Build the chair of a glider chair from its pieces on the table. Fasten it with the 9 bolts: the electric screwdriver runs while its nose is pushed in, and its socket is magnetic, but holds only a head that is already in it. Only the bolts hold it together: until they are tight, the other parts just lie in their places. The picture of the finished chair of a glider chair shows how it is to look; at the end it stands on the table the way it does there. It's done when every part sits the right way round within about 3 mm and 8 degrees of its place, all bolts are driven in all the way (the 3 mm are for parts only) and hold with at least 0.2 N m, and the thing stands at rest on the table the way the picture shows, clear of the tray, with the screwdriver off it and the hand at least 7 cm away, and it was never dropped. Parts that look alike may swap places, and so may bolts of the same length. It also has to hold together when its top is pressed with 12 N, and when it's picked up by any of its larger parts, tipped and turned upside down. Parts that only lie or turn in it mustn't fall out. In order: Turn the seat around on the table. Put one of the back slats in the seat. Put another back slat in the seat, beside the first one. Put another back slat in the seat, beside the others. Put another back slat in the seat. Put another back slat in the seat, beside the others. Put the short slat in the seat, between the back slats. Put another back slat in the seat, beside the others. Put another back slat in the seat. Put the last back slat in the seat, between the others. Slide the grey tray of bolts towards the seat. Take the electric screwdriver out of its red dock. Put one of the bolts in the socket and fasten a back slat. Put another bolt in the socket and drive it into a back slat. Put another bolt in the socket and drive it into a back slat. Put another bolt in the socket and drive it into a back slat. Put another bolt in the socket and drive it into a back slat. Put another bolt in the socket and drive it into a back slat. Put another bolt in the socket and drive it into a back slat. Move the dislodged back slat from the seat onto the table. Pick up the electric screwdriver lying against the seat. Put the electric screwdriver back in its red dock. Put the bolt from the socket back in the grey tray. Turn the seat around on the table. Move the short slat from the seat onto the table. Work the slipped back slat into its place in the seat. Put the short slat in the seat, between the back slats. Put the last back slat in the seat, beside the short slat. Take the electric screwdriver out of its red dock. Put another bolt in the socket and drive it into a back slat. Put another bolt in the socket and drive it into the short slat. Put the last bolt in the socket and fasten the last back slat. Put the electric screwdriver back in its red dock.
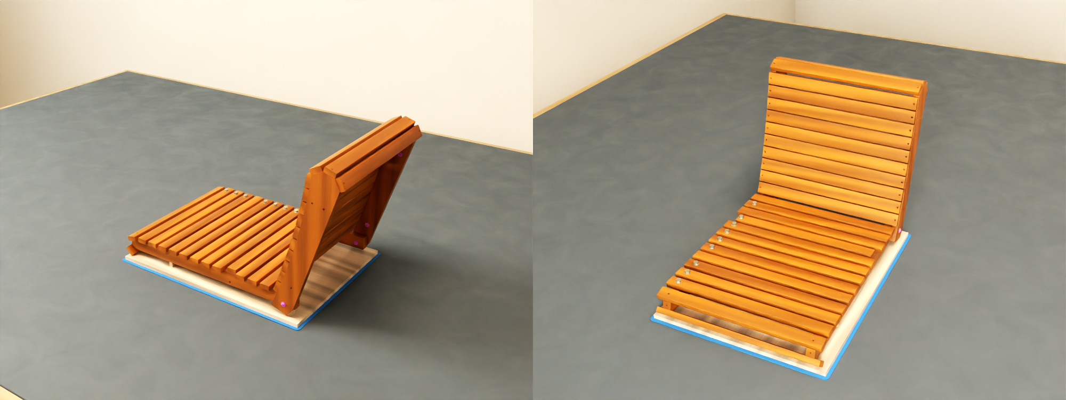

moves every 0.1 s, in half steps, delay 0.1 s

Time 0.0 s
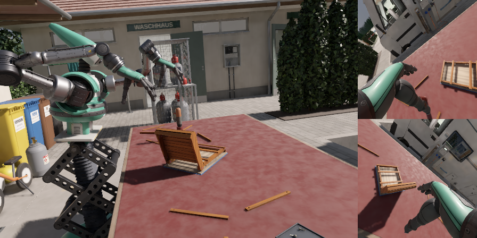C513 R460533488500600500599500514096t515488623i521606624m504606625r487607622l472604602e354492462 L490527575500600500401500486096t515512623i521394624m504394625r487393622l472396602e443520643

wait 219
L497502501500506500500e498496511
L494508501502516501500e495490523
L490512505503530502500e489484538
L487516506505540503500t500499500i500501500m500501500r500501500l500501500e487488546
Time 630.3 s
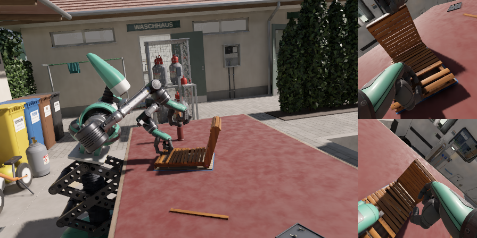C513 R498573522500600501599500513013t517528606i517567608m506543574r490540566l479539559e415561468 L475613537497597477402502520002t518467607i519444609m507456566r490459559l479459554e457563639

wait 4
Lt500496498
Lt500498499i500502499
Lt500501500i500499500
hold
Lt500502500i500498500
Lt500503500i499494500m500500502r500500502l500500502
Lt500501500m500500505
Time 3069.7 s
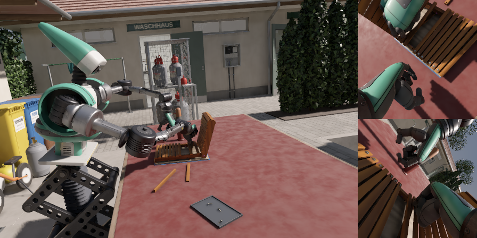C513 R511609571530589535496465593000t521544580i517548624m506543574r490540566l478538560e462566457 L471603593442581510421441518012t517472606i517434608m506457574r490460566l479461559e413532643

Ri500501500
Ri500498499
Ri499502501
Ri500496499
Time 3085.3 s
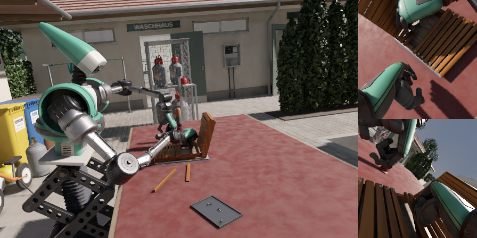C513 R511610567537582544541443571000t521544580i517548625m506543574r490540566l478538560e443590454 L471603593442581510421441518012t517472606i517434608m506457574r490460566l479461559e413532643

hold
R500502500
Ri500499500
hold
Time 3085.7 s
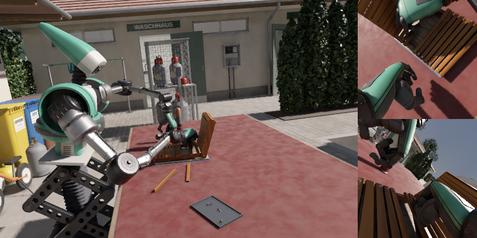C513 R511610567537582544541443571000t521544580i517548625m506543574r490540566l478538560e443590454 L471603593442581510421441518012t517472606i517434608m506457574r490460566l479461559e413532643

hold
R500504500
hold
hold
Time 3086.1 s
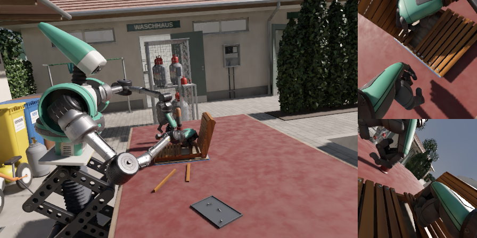C513 R511610567537581544541443571000t521544580i517548625m506543574r490540566l478538560e443590454 L471603593442581510421441518012t517472606i517434608m506457574r490460566l479461559e413532643

hold
hold
hold
hold
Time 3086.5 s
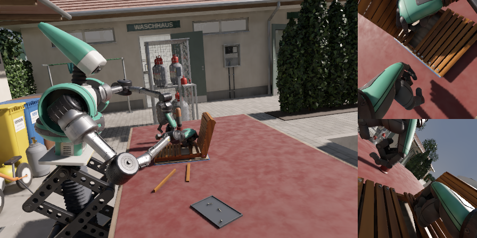C513 R511610567537581545541443571000t521544580i517548625m506543574r490540566l478538560e443590454 L471603593442581510421441518012t517472606i517434608m506457574r490460566l479461559e413532643

Ri500498499
hold
Ri500497499
hold
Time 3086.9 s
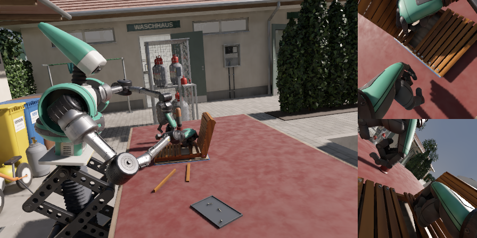C513 R511610567537581545540443571000t521544580i517549625m506543574r490540566l478538560e443590454 L471603593442581510421441518012t517472606i517434608m506457574r490460566l479461559e413532643

hold
Ri500498499
hold
hold
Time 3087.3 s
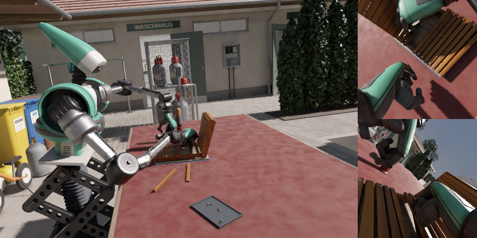C513 R511610567537581545541443571000t521544580i517548625m506543574r490540566l478538560e443590454 L471603593442581510421441518012t517472606i517434608m506457574r490460566l479461559e413532643

Ri500497499
hold
hold
hold
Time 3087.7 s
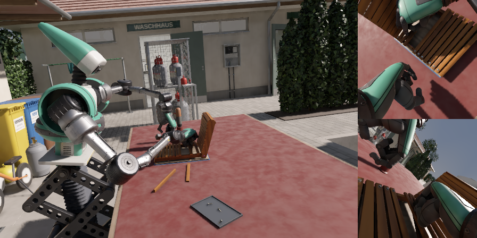C513 R511610567537581545540443571000t521544580i517548625m506543574r490540566l478538560e443590454 L471603593442581510421441518012t517472606i517434608m506457574r490460566l479461559e413532643

hold
hold
hold
hold
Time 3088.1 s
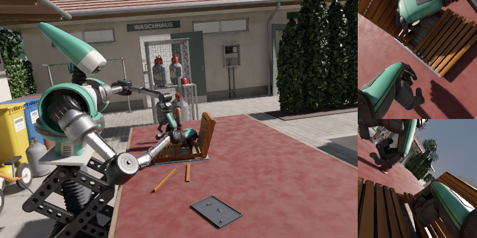C513 R511610567537581545540443571000t521544580i517548625m506543574r490540566l478538560e443590454 L471603593442581510421441518012t517472606i517434608m506457574r490460566l479461559e413532643

Ri501497499
hold
hold
hold
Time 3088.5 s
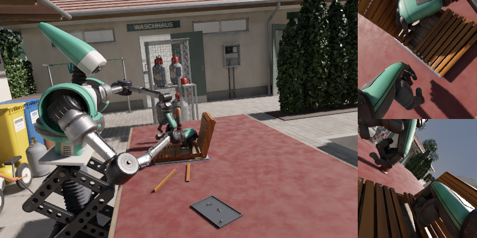C513 R511610567537581545541443571000t521544580i517548625m506543574r490540566l478538560e443590454 L471603593442581510421441518012t517472606i517434608m506457574r490460566l479461559e413532643

hold
Ri500497498
hold
hold
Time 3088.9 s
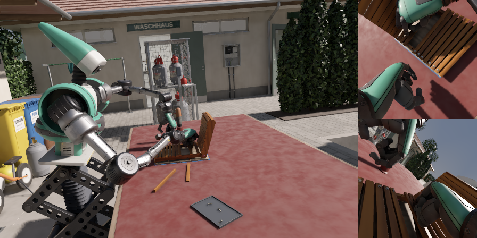C513 R511610567537581545541443571000t521544580i518548625m506543574r490540566l478538560e443590454 L471603593442581510421441518012t517472606i517434608m506457574r490460566l479461559e413532643

Ri499501500
Ri500495498
Ri501494498
Ri501493497
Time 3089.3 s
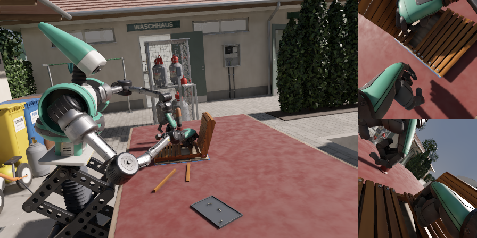C513 R511610567537581545540443571000t521544580i517549624m506543574r490540566l478538560e443590455 L471603593442581510421441518012t517472606i517434608m506457574r490460566l479461559e413532643

Ri501492497
Ri501495498
Ri501495498
Ri501493497
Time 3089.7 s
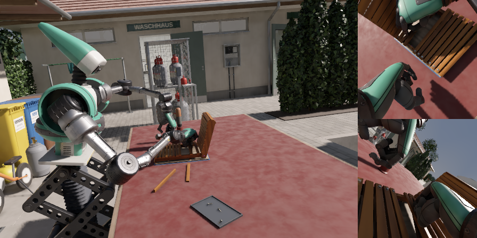C513 R511610568537581545540442571000t521544580i517546624m506543574r490540566l478538560e443590455 L471603593442581510421441518012t517472606i517434608m506457574r490460566l479461559e413532643

Ri501492497
hold
Ri502490496
Ri502489495
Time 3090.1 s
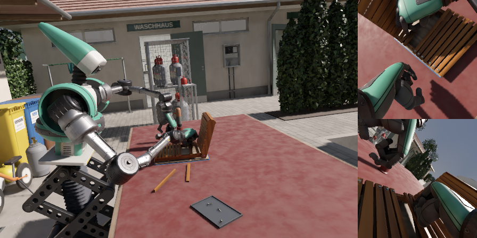C513 R511610568537581545540442571000t521544580i518545623m506543574r490540566l478538560e443590455 L471603593442581510421441518012t517472606i517434608m506457574r490460566l479461559e413532643

Ri502491495
R498506499i501491495
Ri501494497
hold
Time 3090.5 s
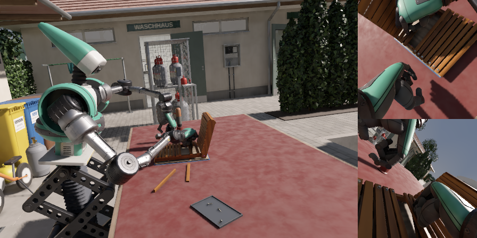C513 R511610568537581545540442571000t521544580i518541622m506543574r490540566l478538560e443590455 L471603593442581510421441518012t517472606i517434608m506457574r490460566l479461559e413532643

hold
hold
hold
hold
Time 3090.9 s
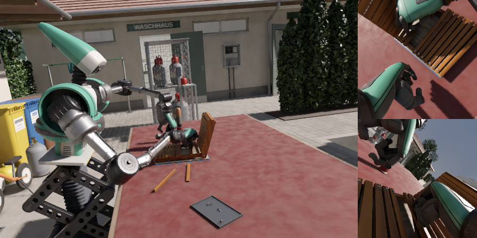C513 R511610567537581545540442571000t521544580i519541622m506543574r490540566l478538560e443590454 L471603593442581510421441518012t517472606i517434608m506457574r490460566l479461559e413532643

hold
Ri500495497
Ri500496498
Ri500497498
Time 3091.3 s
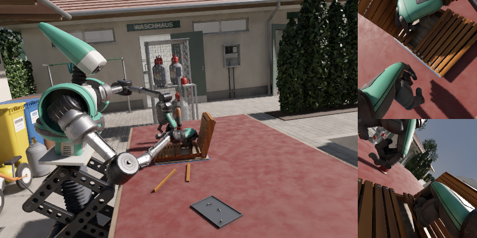C513 R511610567537581545540442571000t521544580i519541622m506543574r490540566l478538560e443590454 L471603593442581510421441518012t517472606i517434608m506457574r490460566l479461559e413532643

hold
hold
hold
hold
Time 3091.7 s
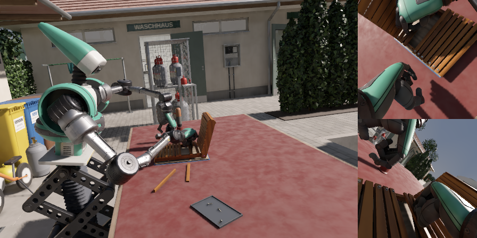C513 R511610567537581545540442571000t521544580i518542622m506543574r490540566l478538560e443590454 L471603593442581510421441518012t517472606i517434608m506457574r490460566l479461559e413532643

hold
Ri501496498
hold
Ri501495498
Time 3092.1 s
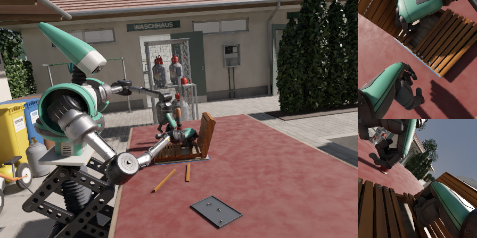C513 R511610567537581545540442571000t521544580i518542622m506543574r490540566l478538560e443590454 L471603593442581510421441518012t517472606i517434608m506457574r490460566l479461559e413532643

hold
Ri501494497
hold
Ri501495497
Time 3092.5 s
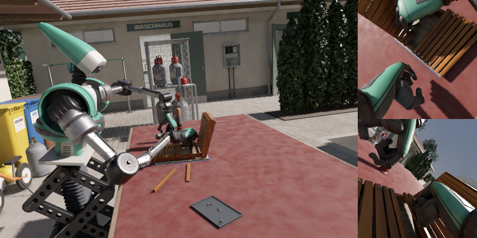C513 R511610567537581545540442571000t521544580i519541622m506543574r490540566l478538560e443590454 L471603593442581510421441518012t517472606i517434608m506457574r490460566l479461559e413532643

hold
hold
Ri500494497
R496510499504500498500
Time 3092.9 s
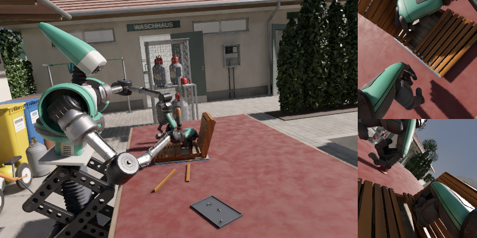C513 R511610567537581545540442571000t521544580i520541621m506543574r490540566l478538560e443590454 L471603593442581510421441518012t517472606i517434608m506457574r490460566l479461559e413532643

R497512498508500495500
R497514498509500494500
R496514499508500495500i500494497
R496514502504500498500
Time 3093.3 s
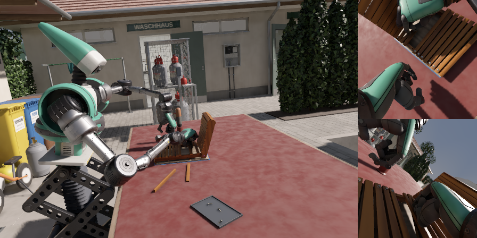C513 R511610567540577549538437568000t521544580i520541621m506543574r490540566l478538560e441592454 L471603593442581510421441518012t517472606i517434608m506457574r490460566l479461559e413532643

R499514504
R500512507
R500512507
R500512507
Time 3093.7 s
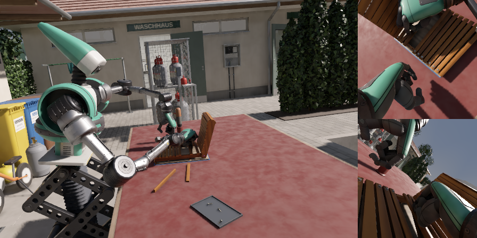C513 R511610568541576550538436567000t521544580i519540621m506543574r490540566l478538560e440592454 L471602593442581510421441518012t517472606i517434608m506457574r490460566l479461559e413532643

R499512509i501497498
hold
R496512509i500499499
R497512512i500499500
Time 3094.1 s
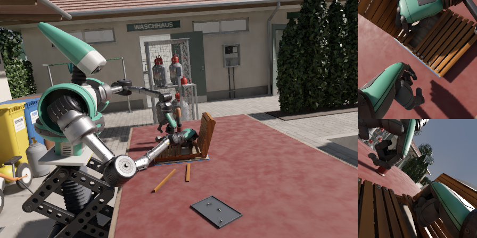C513 R511610568541576550538436567000t521544580i519538620m506543574r490540566l478538560e441592455 L471602593442581510421441518012t517472606i517434608m506457574r490460566l479461559e413532643

hold
hold
hold
R498512506500500500500i500499499
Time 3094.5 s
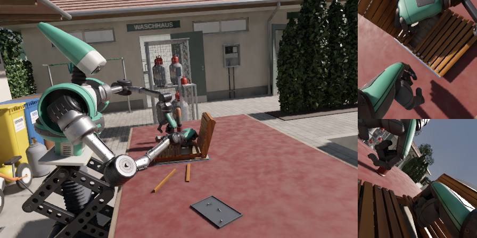C513 R511609569541576550538436567000t521544580i519538620m506543574r490540566l478538560e441592456 L471602593442581510421441518012t517472606i517434608m506457574r490460566l479461559e413532643

Ri499499499
Ri499500500
Ri499501500
hold
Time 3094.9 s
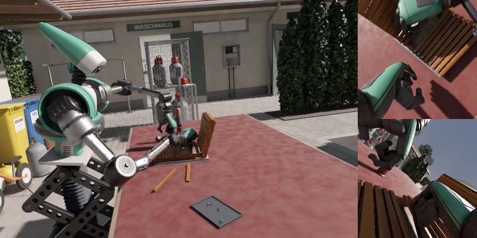C513 R511609569541576550538436567000t521544580i519539620m506543574r490540566l478538560e441592456 L471602593442581510421441518012t517472606i517434608m506457574r490460566l479461559e413532643

hold
Ri499500500
hold
Ri499499500
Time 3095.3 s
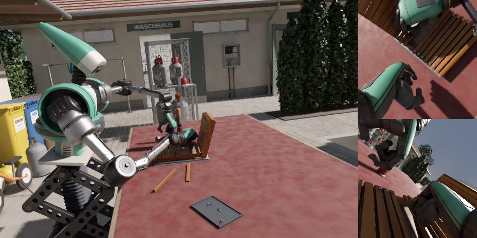C513 R511610569541576550538436567000t521544580i519540621m506543574r490540566l478538560e441592456 L471602593442581510421441518012t517472606i517434608m506457574r490460566l479461559e413532643

hold
Ri500498499
hold
hold
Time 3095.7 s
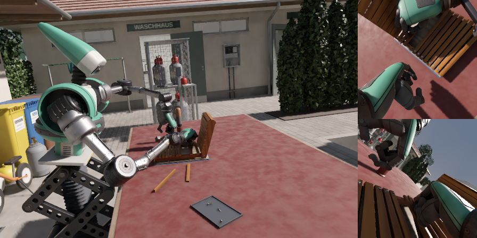C513 R511609569541576550538436567000t521544580i519540621m506543574r490540566l478538560e440592456 L471602593442581510421441518012t517472606i517434608m506457574r490460566l479461559e413532643

hold
hold
hold
hold
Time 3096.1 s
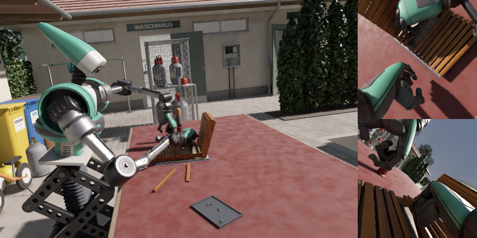C513 R511609570541576550538435567000t521544580i519540621m506543574r490540566l478538560e440592456 L471602593442581510421441518012t517472606i517434608m506457574r490460566l479461559e413532643

hold
Ri500497499
hold
hold
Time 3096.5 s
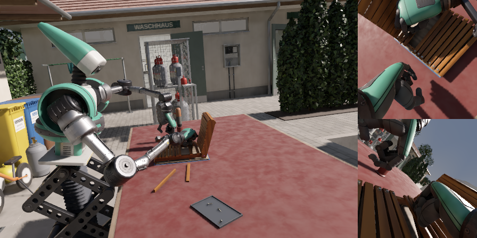C513 R511609570541576550538435567000t521544580i519540621m506543574r490540566l478538560e440592456 L471602593442581510421441518012t517472606i517434608m506457574r490460566l479461559e413532643

hold
Ri500498499
hold
Ri499499499
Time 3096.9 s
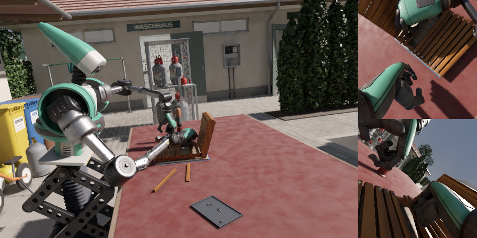C513 R511609570541576550538435567000t521544580i519540621m506543574r490540566l478538560e440592456 L471602593442581510421441518012t517472606i517434608m506457574r490460566l479461559e413532643

hold
Ri499500500
hold
hold
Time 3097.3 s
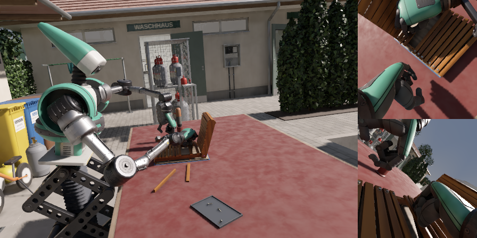C513 R511610570541576550538435567000t521544580i519540621m506543574r490540566l478538560e440592456 L471602593442581510421441518012t517472606i517434608m506457574r490460566l479461559e413532643

hold
hold
Ri499500500
Ri498501500
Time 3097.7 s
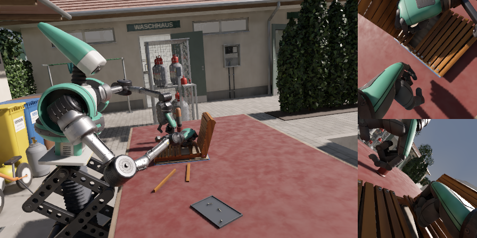C513 R511610569541576550538436567000t521544580i518541622m506543574r490540566l478538560e440592456 L471602593442581510421441518012t517472606i517434608m506457574r490460566l479461559e413532643

hold
Ri498501500
Ri498501500
hold
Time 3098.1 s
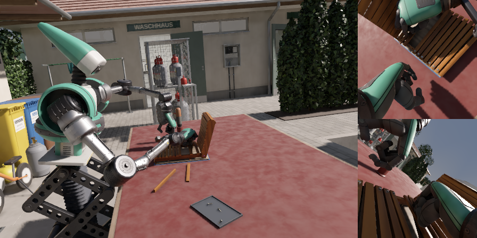C513 R511610569541576550538436567000t521544580i518541622m506543574r490540566l478538560e440592456 L471602593442581510421441518012t517472606i517434608m506457574r490460566l479461559e413532643

hold
hold
Ri499500500
Ri499499500
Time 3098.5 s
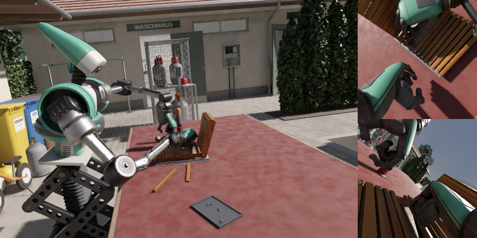C513 R511610569541576550538436567000t521544580i518542622m506543574r490540566l478538560e440592456 L471602593442581510421441518012t517472606i517434608m506457574r490460566l479461559e413532643

hold
Ri499498499
Ri499499499
hold
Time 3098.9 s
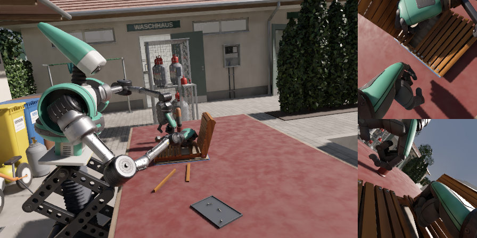C513 R511610569541576550538436567000t521544580i518541622m506543574r490540566l478538560e440592456 L471602593442581510421441518012t517472606i517434608m506457574r490460566l479461559e413532643

hold
hold
hold
Ri499498499
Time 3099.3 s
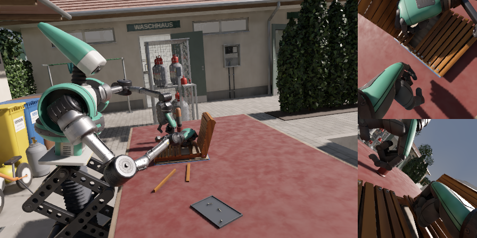C513 R511610570541576550538435567000t521544580i518542622m506543574r490540566l478538560e440592456 L471602593442581510421441518012t517472606i517434608m506457574r490460566l479461559e413532643

hold
Ri500497499
hold
hold
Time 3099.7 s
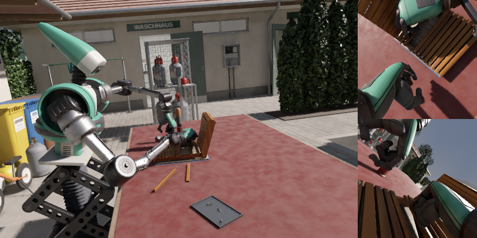C513 R511610570541576550538435567000t521544580i518542622m506543574r490540566l478538560e440592456 L471602593442581510421441518012t517472606i517434608m506457574r490460566l479461559e413532643

hold
hold
hold
hold
